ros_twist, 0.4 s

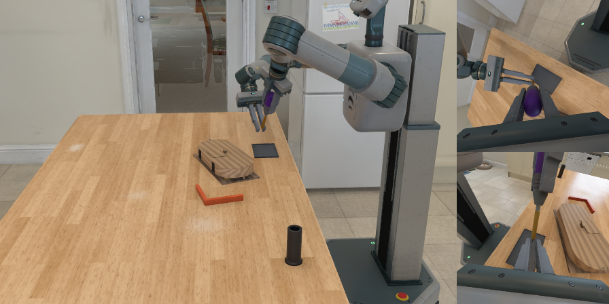R 446 -139 853, -19 72 -67, 97 25 0, 14. L 423 -65 963, 13 -49 -86, -57 68 -46, 34. Base. Camera 646 1947 1562, -3 -93 -36, -100 4 -1

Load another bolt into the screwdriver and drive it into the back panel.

right_twist: {linear: {x: 0.004, y: -0.010, z: 0.005}, angular: {x: 0.00, y: -0.02, z: 0.02}}
right_gripper: {position: 0.030}
left_twist: {linear: {x: 0.000, y: 0.009, z: 0.016}, angular: {x: 0.00, y: 0.00, z: 0.00}}
left_gripper: {position: 0.024}
cmd_vel: {linear: {x: 0.000, y: 0.000}, angular: {z: 0.000}}
